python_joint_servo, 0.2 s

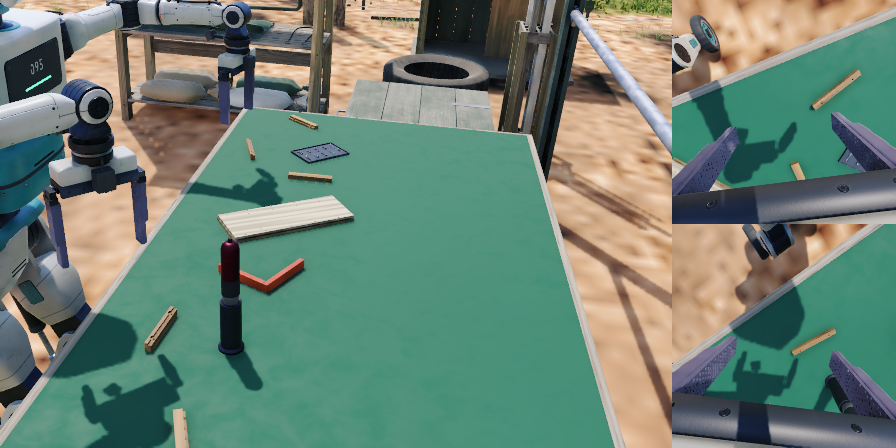R joints 106 65 -97 120 -80 93 -82, 380 -277 958, 0 1 -100, 67 74 1, 128. L joints 100 83 -96 88 91 -93 -8, 405 539 923, 0 -1 -100, 22 98 -1, 128. Torso joints 332. Base. Camera 877 -1293 1598, -9 88 -47, 99 13 6
right.servo_j([1.851, 1.136, -1.688, 2.102, -1.394, 1.624, -1.437])
right.gripper.move(0.128)
left.servo_j([1.737, 1.454, -1.679, 1.541, 1.594, -1.631, -0.133])
left.gripper.move(0.128)
torso.move(0.332)
base.move(0.000, 0.000, 0.000)

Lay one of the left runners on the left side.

right.servo_j([1.816, 1.214, -1.706, 2.096, -1.451, 1.611, -1.450])
left.servo_j([1.689, 1.446, -1.686, 1.415, 1.584, -1.570, -0.101])
